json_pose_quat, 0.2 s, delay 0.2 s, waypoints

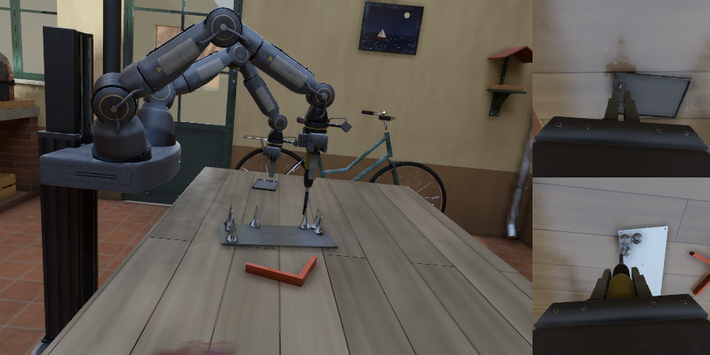R 604 -127 173, 0 0 -100, 17 -99 -1, 35. L 499 405 41, -2 0 -100, -10 -99 0, 7. Base. Camera 482 -1251 415, 0 97 -23, 100 2 9
{"right": {"position": [0.604, -0.127, 0.173], "rotation": [0.003, -0.996, -0.086, 0.001], "gripper": 0.035}, "left": {"position": [0.499, 0.405, 0.041], "rotation": [0.000, 0.999, -0.050, -0.008], "gripper": 0.007}, "base": [0.000, 0.000, 0.000]}

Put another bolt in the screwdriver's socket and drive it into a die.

{"right": {"position": [0.604, -0.127, 0.174], "rotation": [0.008, -0.996, -0.086, 0.002], "gripper": 0.000}, "left": {"position": [0.499, 0.405, 0.037], "rotation": [-0.001, 0.999, -0.051, -0.006], "gripper": 0.009}, "base": [0.000, 0.001, 0.000]}
